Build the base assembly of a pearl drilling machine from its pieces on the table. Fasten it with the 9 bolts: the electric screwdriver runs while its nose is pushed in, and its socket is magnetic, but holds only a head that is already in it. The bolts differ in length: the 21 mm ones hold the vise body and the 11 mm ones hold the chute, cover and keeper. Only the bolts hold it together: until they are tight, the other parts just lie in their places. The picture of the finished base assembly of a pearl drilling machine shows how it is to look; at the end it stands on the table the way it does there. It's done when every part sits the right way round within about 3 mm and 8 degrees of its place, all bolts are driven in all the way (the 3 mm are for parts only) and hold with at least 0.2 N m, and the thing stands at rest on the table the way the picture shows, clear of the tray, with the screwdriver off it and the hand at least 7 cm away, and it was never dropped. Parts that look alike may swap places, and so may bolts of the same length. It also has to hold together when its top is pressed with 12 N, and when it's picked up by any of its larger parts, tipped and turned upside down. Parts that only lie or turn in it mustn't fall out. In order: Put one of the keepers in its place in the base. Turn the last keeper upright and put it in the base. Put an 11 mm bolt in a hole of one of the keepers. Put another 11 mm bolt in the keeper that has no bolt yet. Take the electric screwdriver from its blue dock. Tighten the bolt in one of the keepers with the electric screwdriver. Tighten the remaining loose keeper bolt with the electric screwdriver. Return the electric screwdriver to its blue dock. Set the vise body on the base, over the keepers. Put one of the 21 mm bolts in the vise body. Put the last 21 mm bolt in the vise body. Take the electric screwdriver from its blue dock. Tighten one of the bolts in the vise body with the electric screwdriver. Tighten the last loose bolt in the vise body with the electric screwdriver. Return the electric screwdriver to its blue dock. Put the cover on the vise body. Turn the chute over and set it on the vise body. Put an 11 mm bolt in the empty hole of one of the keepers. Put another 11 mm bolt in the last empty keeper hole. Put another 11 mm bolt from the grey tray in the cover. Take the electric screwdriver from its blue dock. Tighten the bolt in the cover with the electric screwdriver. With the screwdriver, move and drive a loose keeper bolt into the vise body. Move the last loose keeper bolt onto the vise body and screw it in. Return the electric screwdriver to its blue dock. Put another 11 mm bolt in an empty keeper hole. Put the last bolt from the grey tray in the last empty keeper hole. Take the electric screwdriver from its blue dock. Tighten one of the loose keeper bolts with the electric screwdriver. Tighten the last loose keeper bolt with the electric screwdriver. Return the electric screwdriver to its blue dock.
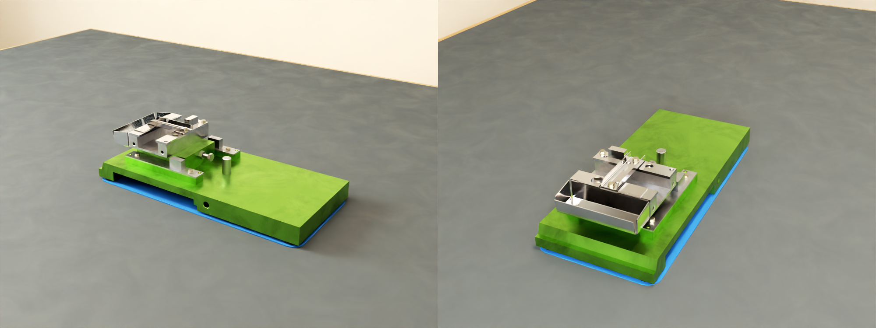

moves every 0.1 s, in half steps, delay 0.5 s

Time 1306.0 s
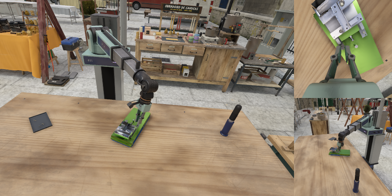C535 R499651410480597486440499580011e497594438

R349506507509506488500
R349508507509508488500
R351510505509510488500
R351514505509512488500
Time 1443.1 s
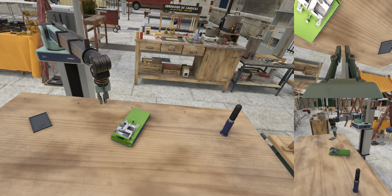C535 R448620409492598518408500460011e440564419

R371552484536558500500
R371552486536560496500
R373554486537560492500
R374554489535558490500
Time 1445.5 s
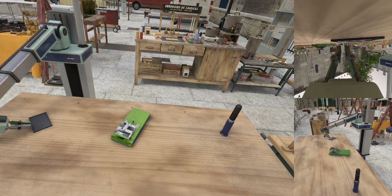C535 R344661397574547547447499585011e305627393

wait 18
R508502504
R517504509
R533506520500502500500
R545506527
R546510529
R541516524500502500500
R527520516
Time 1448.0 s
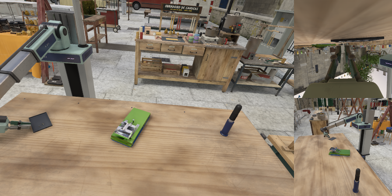C535 R344662397574547547447499584011e305627393

R516522507
R506516502
R502510500
hold
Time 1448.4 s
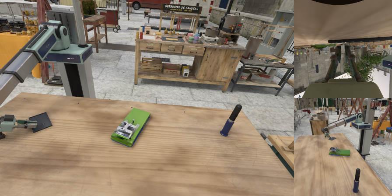C535 R351663401575547547447499585011e310628397

R500504500500500500489
hold
hold
hold
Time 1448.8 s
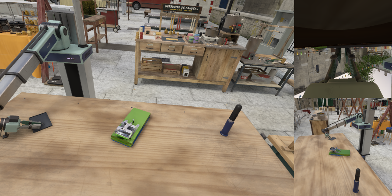C535 R354666402575547546448499585011e313631399

hold
hold
R498500500
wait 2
R500504500
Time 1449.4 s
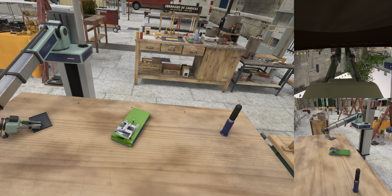C535 R354666402575547546448500585007e313631399

hold
hold
hold
hold
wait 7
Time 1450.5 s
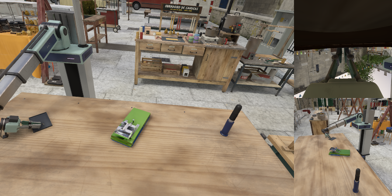C535 R353666402575547546448499585006e313631399

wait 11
R502498500
R502486500
R510470501498500504500
R526452502496500506500
R552442505493500512500
R583442511489498517500
R609448514487498521500
R627456516482498527500
R635464516480498529500
R641468516478498533500
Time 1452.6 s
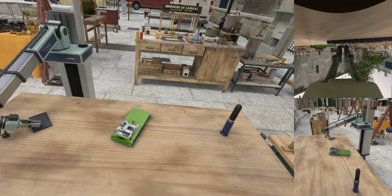C535 R355662402574548546448499585006e314627400

R643474518476496535500
R645476519474496539500
R645482519474496541500
R645486519472496540500
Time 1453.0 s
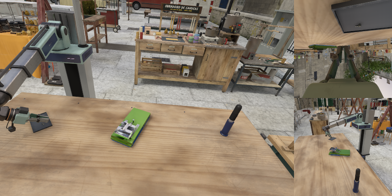C535 R370654404568559544447499585006e331614403

R645488517472496540500
R643490516470496540500
R643490516470496540500
R643488518470496540500
